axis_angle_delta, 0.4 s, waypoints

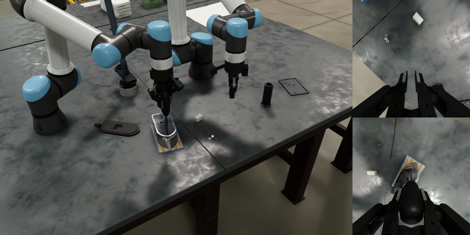R 458 -10 215, 0 -2 -100, 25 -97 1, 35. L 501 280 172, 0 0 -100, -82 58 0, 16. Camera 1306 -400 865, -70 36 -62, 49 87 -5

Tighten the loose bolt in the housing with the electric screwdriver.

right position: 0.0 0.0 -0.9; gripper: 0.0
left position: 0.0 0.0 0.0
